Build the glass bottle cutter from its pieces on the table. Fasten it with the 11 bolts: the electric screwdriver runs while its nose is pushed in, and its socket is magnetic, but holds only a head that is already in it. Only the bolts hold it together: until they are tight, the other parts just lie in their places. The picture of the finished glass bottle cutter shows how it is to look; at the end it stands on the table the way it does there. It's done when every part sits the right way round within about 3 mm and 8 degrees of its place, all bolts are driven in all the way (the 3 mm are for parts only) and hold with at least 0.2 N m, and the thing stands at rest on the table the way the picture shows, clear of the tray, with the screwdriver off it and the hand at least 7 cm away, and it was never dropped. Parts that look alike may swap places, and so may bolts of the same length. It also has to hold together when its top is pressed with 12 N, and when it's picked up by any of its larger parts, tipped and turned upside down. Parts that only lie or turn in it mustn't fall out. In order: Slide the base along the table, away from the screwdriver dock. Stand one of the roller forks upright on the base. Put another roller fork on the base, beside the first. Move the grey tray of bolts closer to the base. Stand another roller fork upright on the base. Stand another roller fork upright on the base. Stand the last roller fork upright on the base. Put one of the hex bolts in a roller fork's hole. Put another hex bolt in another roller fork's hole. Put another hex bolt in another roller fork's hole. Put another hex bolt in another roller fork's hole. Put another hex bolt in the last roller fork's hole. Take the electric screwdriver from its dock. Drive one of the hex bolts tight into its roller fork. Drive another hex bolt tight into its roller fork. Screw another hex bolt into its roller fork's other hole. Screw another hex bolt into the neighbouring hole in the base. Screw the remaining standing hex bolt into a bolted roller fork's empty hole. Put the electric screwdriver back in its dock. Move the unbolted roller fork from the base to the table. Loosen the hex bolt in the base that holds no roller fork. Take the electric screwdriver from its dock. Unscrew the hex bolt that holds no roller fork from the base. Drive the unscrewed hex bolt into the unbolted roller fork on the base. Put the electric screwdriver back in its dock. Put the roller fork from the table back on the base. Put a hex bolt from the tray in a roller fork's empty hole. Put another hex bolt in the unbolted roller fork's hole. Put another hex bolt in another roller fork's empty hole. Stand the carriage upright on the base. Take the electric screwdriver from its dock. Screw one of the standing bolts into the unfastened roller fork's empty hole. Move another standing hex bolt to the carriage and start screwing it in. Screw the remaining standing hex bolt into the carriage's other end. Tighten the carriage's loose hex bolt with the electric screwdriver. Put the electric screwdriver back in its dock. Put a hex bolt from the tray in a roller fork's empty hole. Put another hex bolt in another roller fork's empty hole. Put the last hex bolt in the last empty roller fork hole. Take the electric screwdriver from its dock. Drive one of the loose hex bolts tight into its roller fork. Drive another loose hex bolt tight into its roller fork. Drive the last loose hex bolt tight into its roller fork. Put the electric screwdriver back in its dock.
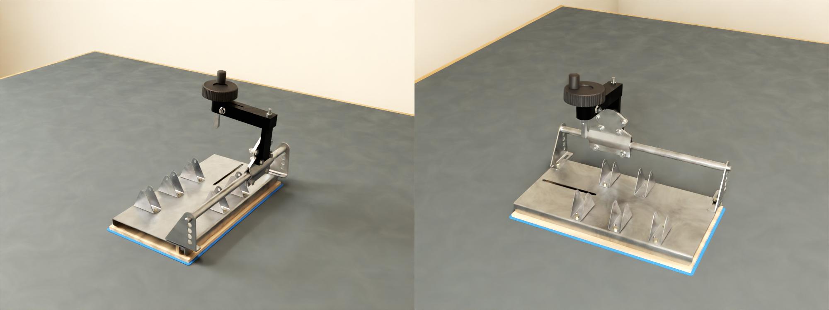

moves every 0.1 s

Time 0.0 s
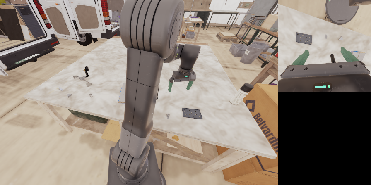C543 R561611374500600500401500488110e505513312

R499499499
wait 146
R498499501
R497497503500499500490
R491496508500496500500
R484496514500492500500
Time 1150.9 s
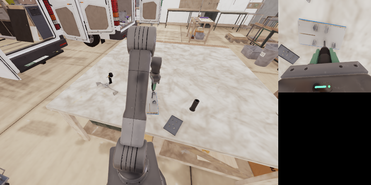C543 R529648421499600500481500598032e502534352

hold
hold
hold
hold
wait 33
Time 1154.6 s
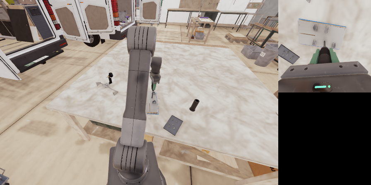C543 R529648421499600499481500598032e502534352

hold
hold
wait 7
R500499498
R501498498
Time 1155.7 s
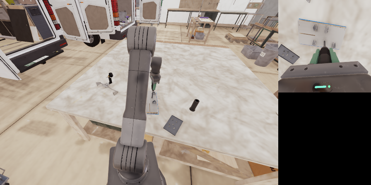C543 R529648421499600499481500598032e502534352

R501496497
R500495498
R500493499
R500493499
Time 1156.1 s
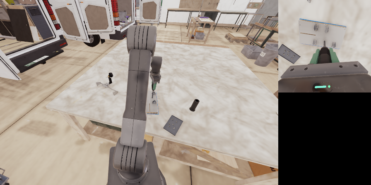C543 R529647420499600499481501598032e502533351

R499494499
R499496499
R499497499500513500500
R500498498500532500500
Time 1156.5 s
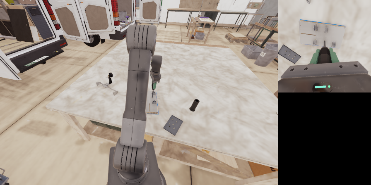C543 R529645420499600499488501599032e502533351

R500498497500543499500
R500499497500545499500
R499498497501545500500
R500498497501546500500
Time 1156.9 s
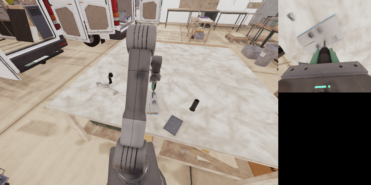C543 R530646419500600500543500590032e502532350

R500498496500546500500
R500499496500545500500
R499498497500545500500
R499498497500545500500
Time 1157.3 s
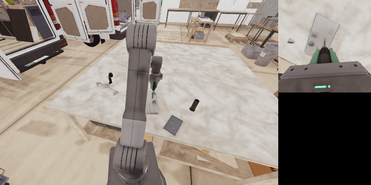C543 R530646418500600501590500543032e502531349

R500498497500532500500
R500499498500514500500
hold
hold
